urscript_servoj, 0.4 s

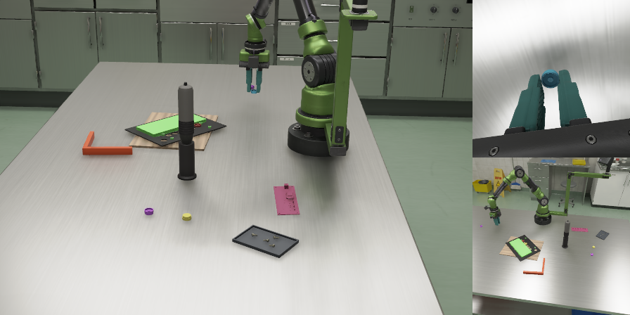R joints 60 31 -4 105 -10 52 -166, 188 -375 51, 1 0 -100, -100 8 -1, 20. Camera 156 1829 712, 4 -92 -38, -100 -4 1
servoj([1.0514, 0.5330, -0.0724, 1.8279, -0.1800, 0.9124, -2.8892])
rq_move(201)

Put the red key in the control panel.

servoj([0.9131, 0.3888, 0.0082, 1.9952, -0.2295, 0.8794, -2.8672])
rq_move(208)
